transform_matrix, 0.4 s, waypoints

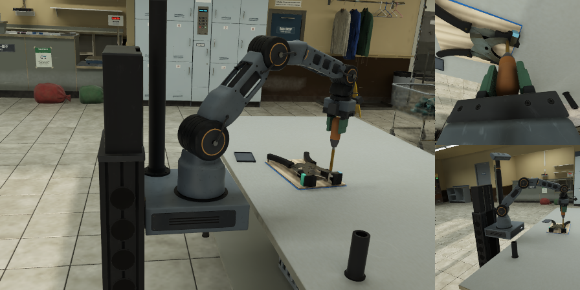R 565 193 205, 0 0 -100, 55 -84 0, 34. Base. Camera -151 -1150 567, 20 93 -29, 98 -20 5
matrix: 0.838 0.546 -0.001 0.565 0.546 -0.838 -0.002 0.193 -0.002 0.001 -1.000 0.205; gripper: 0.034
base: 0.000 0.000 0.000

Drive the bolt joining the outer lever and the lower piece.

matrix: 0.838 0.546 0.000 0.562 0.546 -0.838 0.006 0.193 0.003 -0.005 -1.000 0.203; gripper: 0.000
